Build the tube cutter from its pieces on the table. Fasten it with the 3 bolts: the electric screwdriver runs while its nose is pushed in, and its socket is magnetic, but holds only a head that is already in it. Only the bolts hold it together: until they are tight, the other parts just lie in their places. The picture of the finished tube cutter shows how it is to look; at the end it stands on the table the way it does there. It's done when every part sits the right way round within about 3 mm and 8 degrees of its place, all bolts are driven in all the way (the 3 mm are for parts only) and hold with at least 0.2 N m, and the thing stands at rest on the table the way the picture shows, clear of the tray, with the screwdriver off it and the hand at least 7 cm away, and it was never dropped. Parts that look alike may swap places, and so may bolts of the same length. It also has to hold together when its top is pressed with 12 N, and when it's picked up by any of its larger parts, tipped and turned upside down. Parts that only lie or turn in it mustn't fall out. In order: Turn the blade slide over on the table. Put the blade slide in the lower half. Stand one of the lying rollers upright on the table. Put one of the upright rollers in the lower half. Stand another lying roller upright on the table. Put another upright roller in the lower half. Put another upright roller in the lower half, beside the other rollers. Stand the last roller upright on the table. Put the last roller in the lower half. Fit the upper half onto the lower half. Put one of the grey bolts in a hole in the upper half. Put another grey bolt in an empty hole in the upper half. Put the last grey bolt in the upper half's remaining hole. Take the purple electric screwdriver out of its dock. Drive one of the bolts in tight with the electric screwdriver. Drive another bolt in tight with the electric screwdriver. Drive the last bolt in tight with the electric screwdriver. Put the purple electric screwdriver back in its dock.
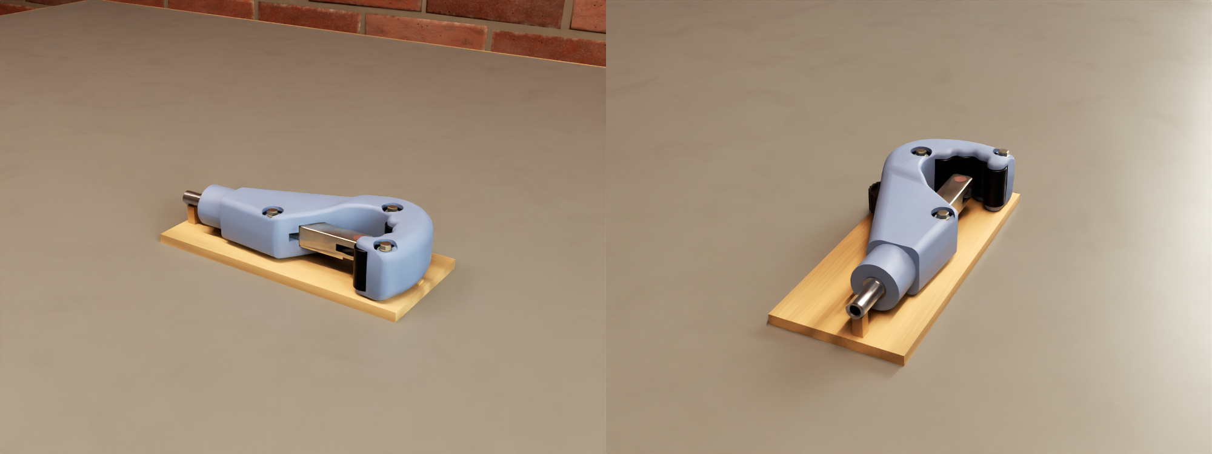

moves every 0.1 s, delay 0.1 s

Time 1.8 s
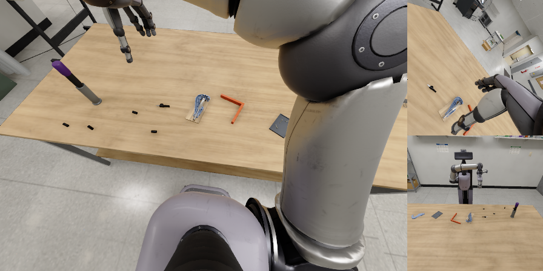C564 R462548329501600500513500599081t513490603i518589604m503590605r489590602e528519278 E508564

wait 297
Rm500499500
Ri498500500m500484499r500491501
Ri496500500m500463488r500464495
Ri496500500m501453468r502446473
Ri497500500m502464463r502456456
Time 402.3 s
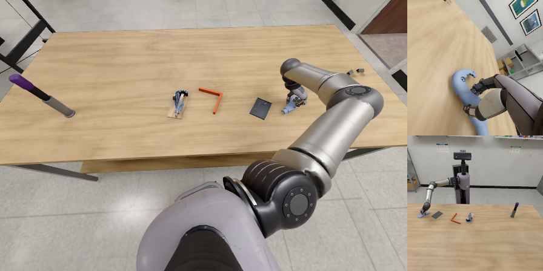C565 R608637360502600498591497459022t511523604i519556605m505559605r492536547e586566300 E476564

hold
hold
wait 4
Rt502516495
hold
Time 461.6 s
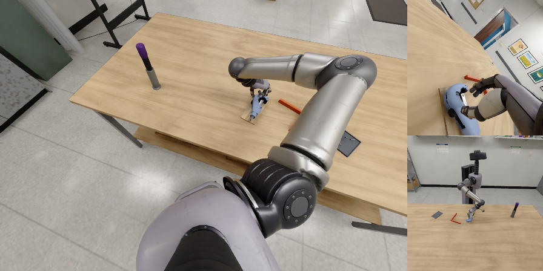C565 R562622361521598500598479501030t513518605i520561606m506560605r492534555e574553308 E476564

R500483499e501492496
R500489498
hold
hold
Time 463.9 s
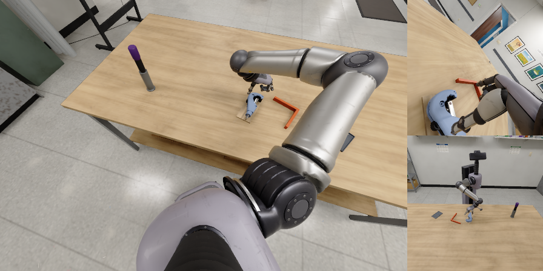C565 R563618361521598500598479501061t513489603i513589604m505536562r492534555e573551308 E476564

B503496441
B504496433
B504495427
B504495423
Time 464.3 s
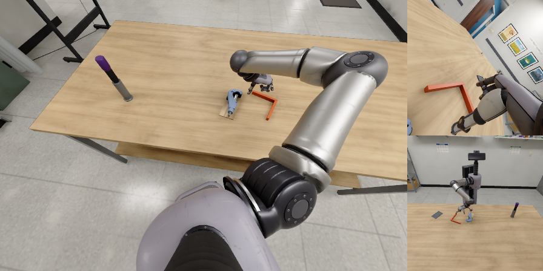C565 R563618361521598500598479501061t513489603i513589604m505536562r492534555e575551307 E476564

B504495420
B505495419
B505495419
B504495422
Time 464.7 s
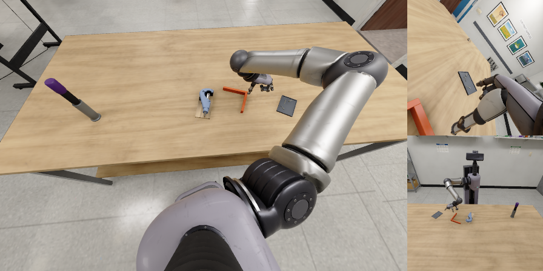C565 R563618361521598500598479501061t513489603i513589604m505536562r492534555e575551307 E476564

B504495426
B504496432
B503496439
B503497449
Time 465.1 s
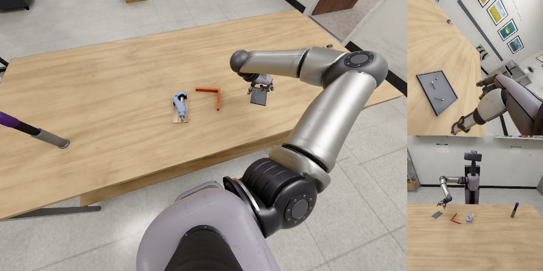C565 R563618361521598500598479501061t513489603i513589604m505536562r492534555e573551308 E476564

B503497459
B502498469
B501499481
hold
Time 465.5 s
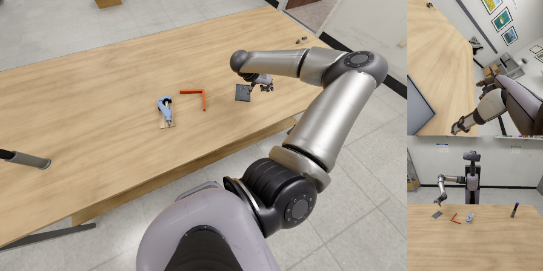C565 R562618361521598500598479501061t513489603i513589604m505536562r492534555e574551307 E476564

hold
hold
hold
hold
hold
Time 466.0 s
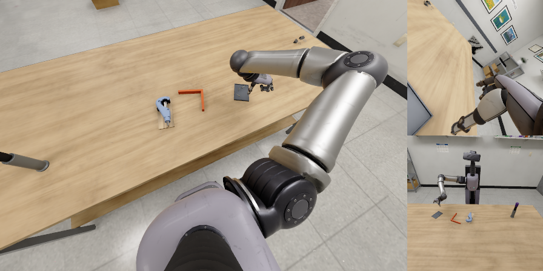C565 R563618361521598500598479501061t513489603i513589604m505536562r492534555e574551307 E476564

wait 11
Rt500502501i500498501
R498501500500498501500
R496503501500494502500t500508501i500495502
R493507504500488505500t500511497i499490497
R490510506499483507500t500511494i499488493
R487514509498478510500i500489488
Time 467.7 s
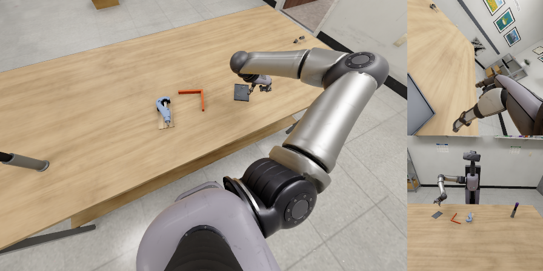C565 R561620363516599501598484513044t512500602i512577603m505536562r492534555e576552306 E476564

R486516510497475511500i501491488
R484518512497472512500i501490493
R484518512496472511500t499496490i501490497
R485519511496475510500t499501488i501489500
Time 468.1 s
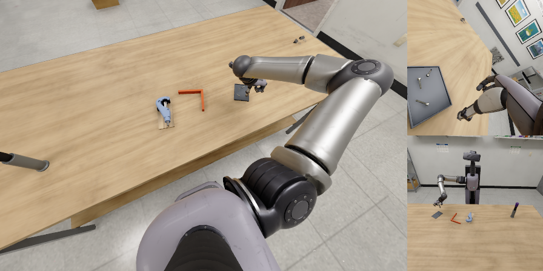C565 R556626366504600500592496540033t513506602i513566592m505536562r492534555e580554304 E476564

R488519509496480508500t500509491i501489500
R492519506497486506500t501511494i501495500
R496516503498492503500t501510497i501495500
R498511501499496502500t501510499
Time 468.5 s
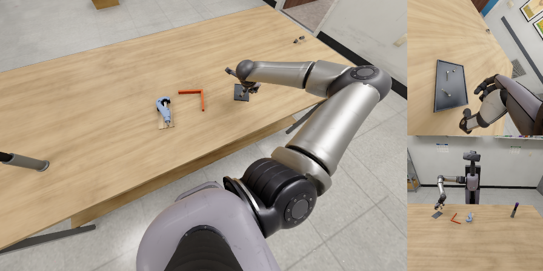C565 R552633369495600495580507560019t513514591i515556592m505536562r492534555e580557304 E476564

R498506500t501509500
hold
Rt500501498i501494497m500500499r500500499
Rt501506496i502489494m500500498r500500497
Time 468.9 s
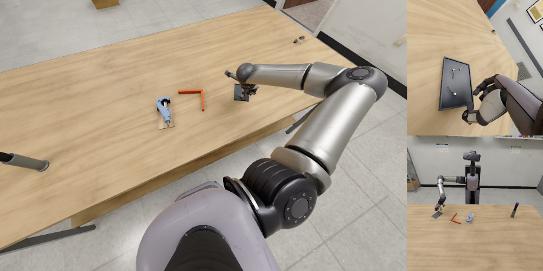C565 R551635369494600494578508561008t514524591i515553592m505536562r492534555e580557304 E476564

R500500499t501511495i502487493m500500497
Rt501509497i501493497
Rt500498503i498510505m500500502r500500503
Rm500500502
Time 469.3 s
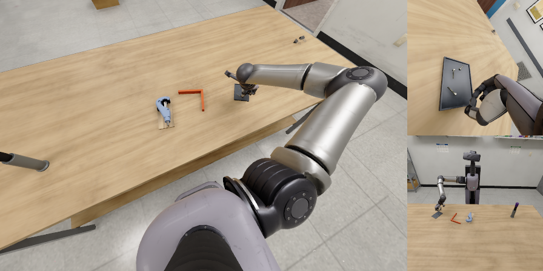C565 R552635369494600494578508561000t515531587i517542587m505536559r492534552e580557304 E476564

Rm500500502
Rm500500502
hold
hold
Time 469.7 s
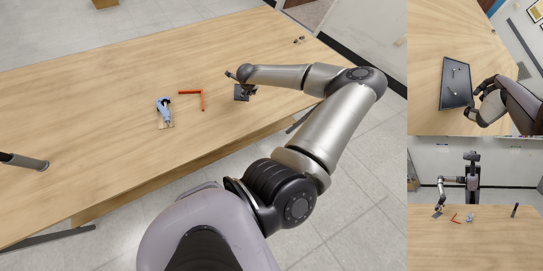C565 R552635369494600494579508561006t515526591i515553592m505536563r492534556e580557304 E476564

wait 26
R498499500t500503499i500499499
R496500502501500499500t500506498i501496498m500500498r500500499
R494501503501501499500t500508497i501493497m500500497r500500497
R494501504t501509496i502491496
R494501504t501507497m500500497
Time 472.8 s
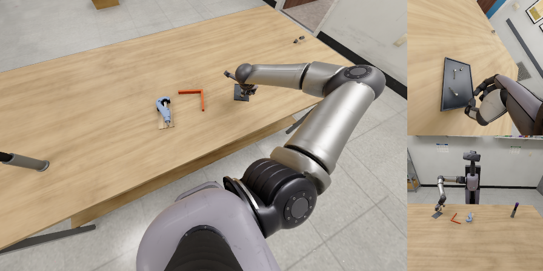C565 R550636370495600495579507561000t515533588i516548589m505536560r492534554e578556306 E476564

R495501503500501499500t499495503i499503503m500500502r500500502
R495502503t499493503m500500502
R494501503501502499500
R494502504m500501501
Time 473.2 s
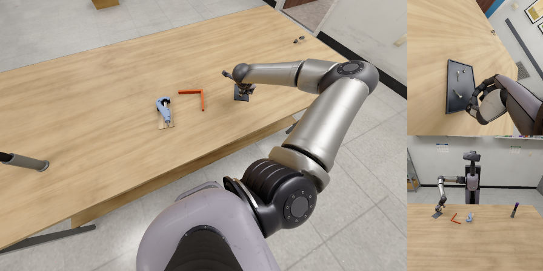C565 R549636371496600495580506560000t514530590i515549591m505536561r492534555e575556308 E476564

R494502504i500501500
R494502504500501500500m500500501
R494502503
R494502503501501499500
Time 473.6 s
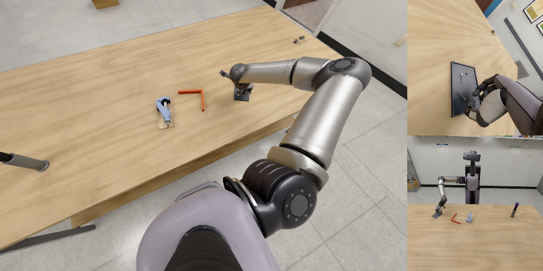C565 R547637373496600496581506559003t514528590i515550592m505537562r492534555e572555310 E476564

R494502503501501499500
R495503503
R495503503500501500500
R497504502
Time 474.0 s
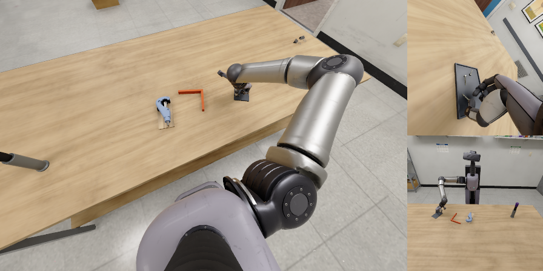C565 R545639374497600497581505558003t514528590i515550592m505536562r492534555e570556312 E476564

R498505501
R499505500
R500503499
R500502499
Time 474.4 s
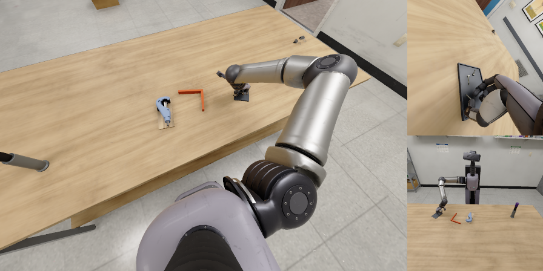C565 R545641375496600496582505558003t514528590i515550592m505536562r492534555e569556313 E476564

R500502499
R499502499
R499502499
R499502499
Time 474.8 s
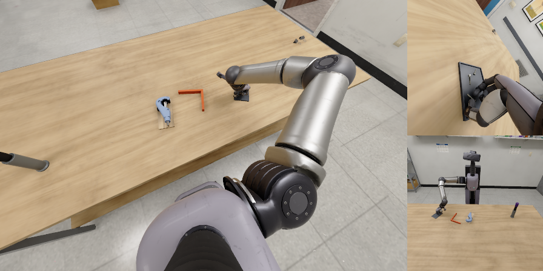C565 R544642375496600496582505558003t514528590i515550592m505536562r492534555e568556313 E476564

R500502499
R500503499
R500504499
R499499499
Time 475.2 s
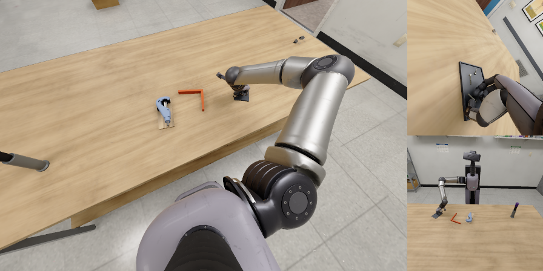C564 R545642375496600497582505558002t514528590i515550590m505536562r492534555e568557314 E476564

Ri499501502
hold
hold
hold
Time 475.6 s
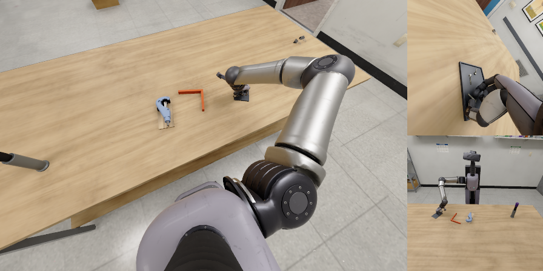C565 R545642375496600497582505558002t514528590i515550592m505536562r492534555e568556313 E476564

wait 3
R500501499
hold
hold
Rt500501500i500499500
Rt501504499i501497499m500500499r500500499
Rt501506497i501494497m500500497r500500497
R499500499t501506497i501494497
Rt500503499i500497499m500500497
Rt500503499i500497499m500500497r500500498
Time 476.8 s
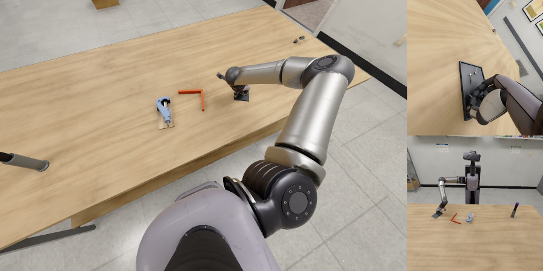C565 R545642375496600496582505558000t515533588i516545589m505536560r492534553e568557313 E476564

Rr500500498
R499500499t500504499m500500497r500500498
Ri501496499r500500498
R500501499m500500497r500500498
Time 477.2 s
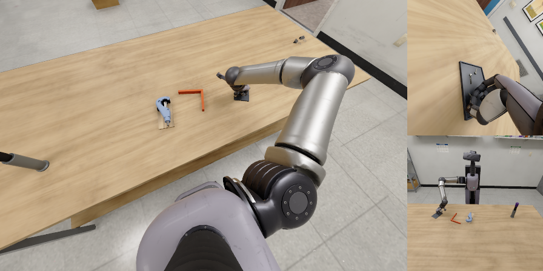C565 R544642375496600497582505558000t515534589i516545590m505536556r492534550e568557313 E476564

R500502499r500500498
R500502500t501504498i501495498m500501498r500501498
R499501500
Rm500501499
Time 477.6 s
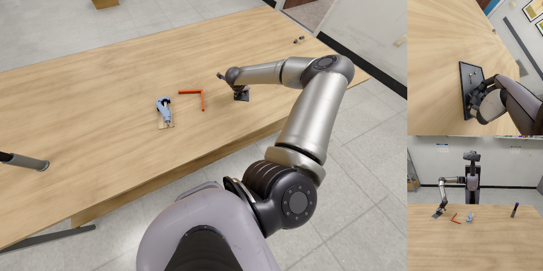C564 R545642375496600497582505558000t515534589i517545590m505537553r492535548e568557314 E476564

Rt500505498i500496498r500501499
hold
R500501499
R500501499
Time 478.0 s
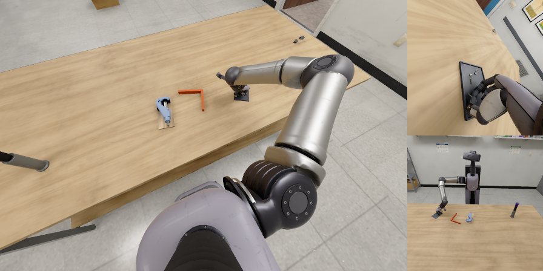C564 R544642375496600497582505558000t515534589i516545590m505538553r492536547e568557313 E476564

hold
Rt501505498
Re487486503
hold
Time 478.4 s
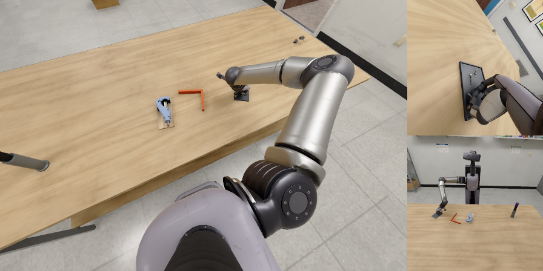C564 R544642375496600497581505558000t515534589i516545590m505538553r492536547e567555314 E476564

hold
hold
hold
hold
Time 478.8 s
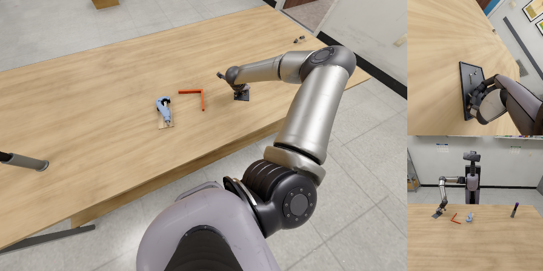C564 R545642375496600497582505558000t515534589i516545590m505538553r492536547e565552314 E476564

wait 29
R500500499t501503499i500497499
R500499499t501502499
R500497499i500498499r500500501
R500495499t501501500i500499499m500500501
R499493500m500500502r500499502
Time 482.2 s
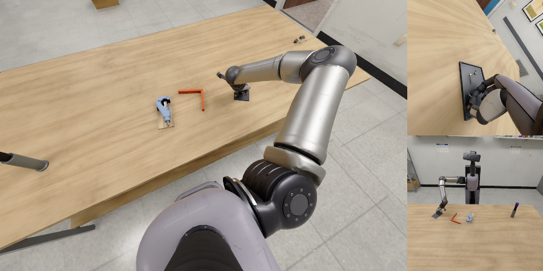C565 R545641375496600496582505558000t515534589i516545591m505538553r492536547e565552314 E476564

R499492500i500499500m500500503r500499502
R499491500t500501500r500499502
R499491499m500499502
R500493499r500500502
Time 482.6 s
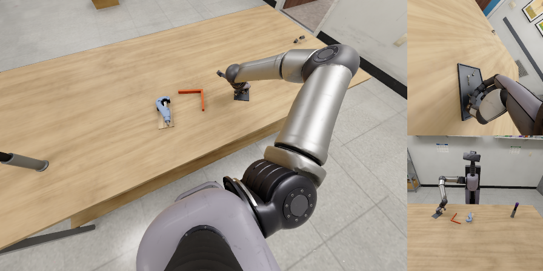C565 R544639375496600497582505558000t516534590i516545591m505537556r492535549e566551313 E476564

Rm500500502
hold
Rm500500501
hold
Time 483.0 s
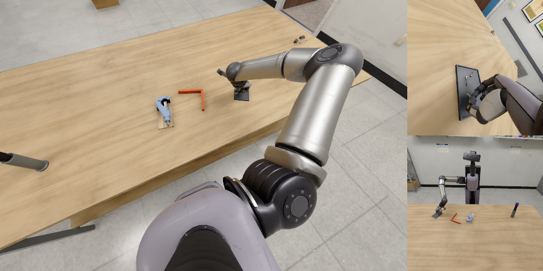C565 R545637375496600496582505558000t516534590i516545591m506536558r492535551e566551313 E476564

hold
hold
Rm500500501
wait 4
Rt499501500
hold
hold
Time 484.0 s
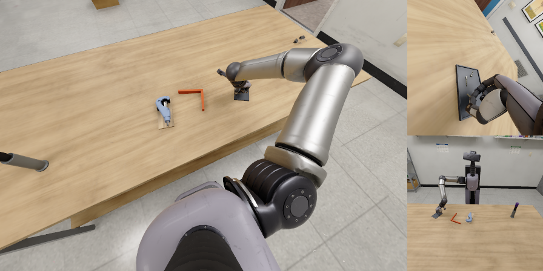C565 R545637375496600496582505558000t515534590i516545591m506537558r492535551e566551313 E476564

Rt500501499
hold
hold
hold
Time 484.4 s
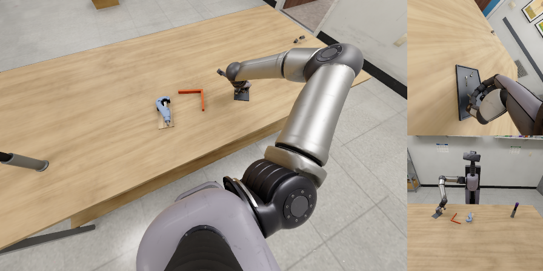C565 R545637375496600496582505558000t515534590i516545591m506537558r492535551e566551313 E476564

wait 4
R499499499
R498498499i500498499
R496496499500498499500
R493494499500495499500
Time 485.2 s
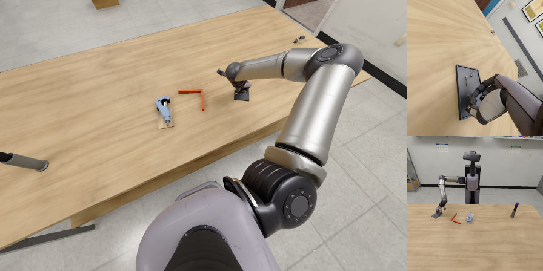C565 R544637375497600496581505558000t515534590i516545591m506537558r492535551e566550313 E476564

R490494499499492498500
R486495498498489498500
R482496499498486498500
R480496498498485498500
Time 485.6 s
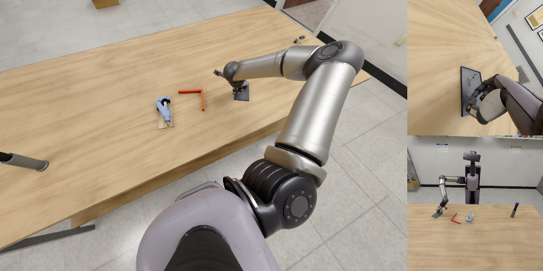C565 R540636374499600494574504567000t515533590i516545591m506537558r492535551e565549313 E476564

R479496498498484497500
R478496498498483497500
R477496498498483497500
R477497498498483497500
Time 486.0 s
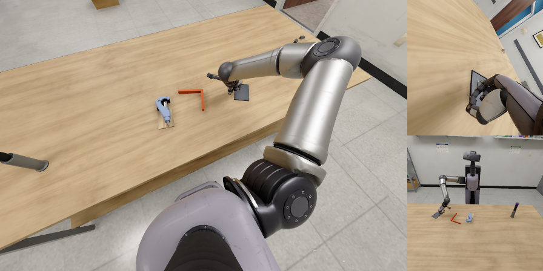C565 R533635374504600492559504581000t515533590i516545591m506537558r492535551e562547314 E476564

R478497498498483497500
R478497498499483497500
R478497497499484497500
R479497497499484497500
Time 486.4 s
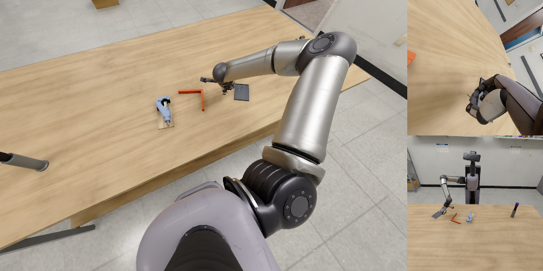C565 R526634374510599492542504591000t515533590i516545591m506537558r492535551e559546315 E476564

R479497498499484497500
R480497498499484496500
R479497497500484496500
R478496496500484496500
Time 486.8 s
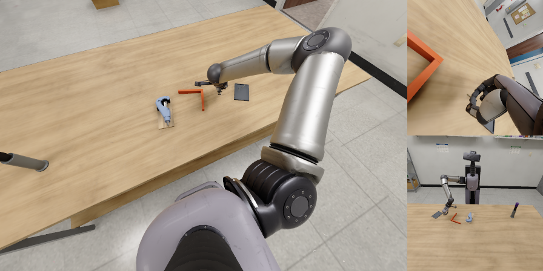C565 R518633373517598493521503598000t515533590i516545591m506537558r492535551e556545315 E476564

R478496497500483497500
R478496497500483497500
R479497498500483497500
R479497497500484496500
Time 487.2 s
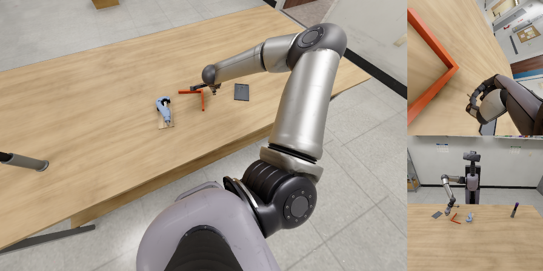C565 R512632372521598497503503600000t515533590i516545591m506537558r492535551e552543316 E476564

R479497497501485496500e493500503
R478498497501484496500
R478498497501484497500
R479498497501483497500
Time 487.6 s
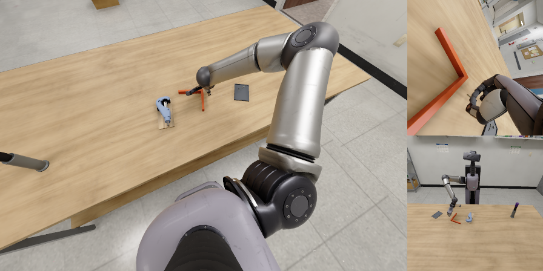C565 R504632372526596503481502598000t515533590i516545591m506537558r492535551e549544317 E476564

R478497496501483497500
R478496496502483497500
R478496497502483497500
R478496497502484497500
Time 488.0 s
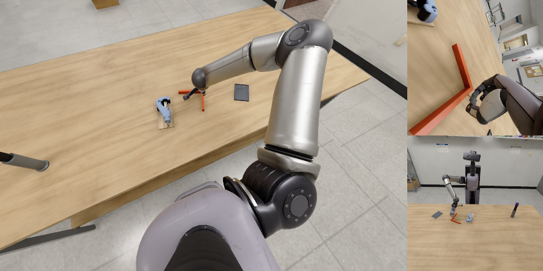C565 R496631371529595510461502592000t515533590i516545591m506537558r492535551e546543317 E476564

R479497497502484497500
R480498497502484497500
R481498497502484497500
R481497496502484497500
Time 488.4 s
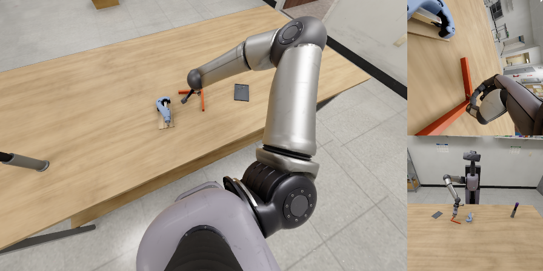C565 R490630371529594517446501584000t515533590i516545591m506537558r492535551e543542317 E476564

R480496496502484497500
R479496496503484497500
R478497496503484498500
R478497496503483498500e494502501
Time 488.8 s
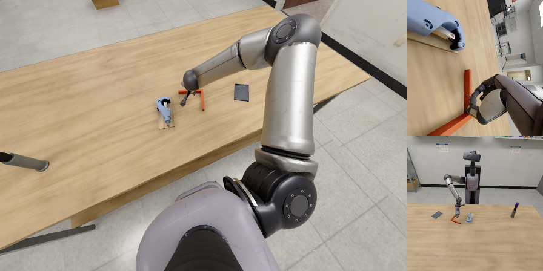C565 R483629370529592526431501572000t515533590i516545591m506537558r492535551e540541317 E476564

R479497497503483498500
R480497497503484498500
R480497497503484499500
R480497496503484499500
